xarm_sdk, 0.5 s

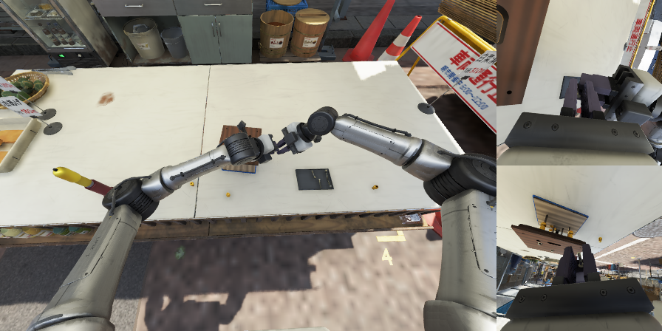R 551 -137 156, 0 58 -82, -91 -35 -24, 14. L 547 -103 170, 42 -66 -63, 5 -67 74, 11. Base. Head -2 63. Camera 223 -3 672, 45 -2 -89, -4 -100 0
right.set_servo_cartesian([551.1, -136.9, 156.5, -163.6, 31.6, -60.4])
right.set_gripper_position(131)
left.set_servo_cartesian([546.7, -103.3, 170.0, 130.3, -14.2, 20.7])
left.set_gripper_position(99)
base.move(0.0, 0.0, 0.0)
head.move(-2.4, 63.0)

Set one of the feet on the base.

right.set_servo_cartesian([548.9, -150.0, 163.1, -163.4, 30.5, -59.3])
right.set_gripper_position(208)
left.set_servo_cartesian([545.1, -91.2, 174.9, 133.3, -14.3, 19.7])
left.set_gripper_position(67)
base.move(0.0, -0.2, 0.0)
